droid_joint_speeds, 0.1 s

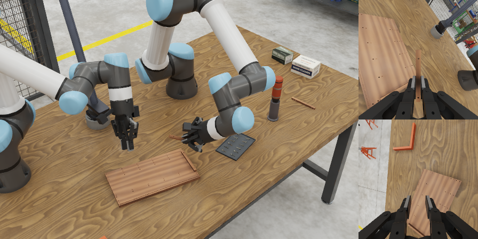R joints 42 -2 122 129 117 -53, 385 -97 198, 41 -24 -88, -91 -9 -40, 30. L joints 12 27 91 71 70 62, 449 116 135, -74 -19 -65, -61 59 52, 8. Camera 1312 -627 1140, -60 49 -63, 65 76 -2

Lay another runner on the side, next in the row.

[-0.60, -0.37, 0.35, 0.09, -0.25, -0.25, 0.66, 0.25, -0.14, 0.15, 0.51, 0.33, -0.56, 1.00]
